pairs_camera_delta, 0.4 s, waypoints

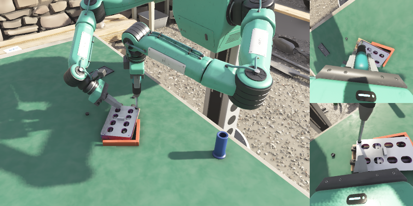R -152 10 1200, 75 55 37, -2 57 -82, 0. L -66 -82 1070, -4 59 80, 7 80 -59, 33. Base. Camera 1527, 0 -80 -59

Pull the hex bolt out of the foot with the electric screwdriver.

R: position x=+2 y=+12 z=+11 rotation rx=+0.5 ry=-0.8 rz=+1.0 grip=+1 | L: position x=-1 y=+4 z=+0 rotation rx=+0.3 ry=-0.3 rz=+0.0 grip=-33 | base forward=+0 left=+0 turn_left=+0.0
